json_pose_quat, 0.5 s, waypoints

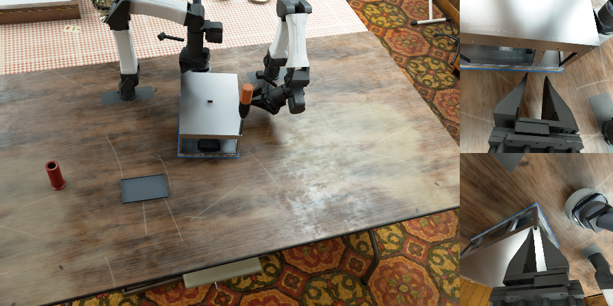R 105 -92 898, 1 1 -100, -86 51 0, 14. L 241 128 833, -28 -68 -68, -92 38 0, 32. Camera 1401 -410 2071, -58 25 -78, 29 95 9
{"right": {"position": [0.105, -0.092, 0.898], "rotation": [0.007, -0.492, 0.870, 0.002], "gripper": 0.014}, "left": {"position": [0.241, 0.128, 0.833], "rotation": [0.333, 0.509, -0.761, 0.224], "gripper": 0.032}}

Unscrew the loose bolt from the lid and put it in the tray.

{"right": {"position": [0.106, -0.091, 0.899], "rotation": [0.008, -0.124, 0.992, 0.006]}, "left": {"rotation": [0.334, 0.509, -0.761, 0.224]}}
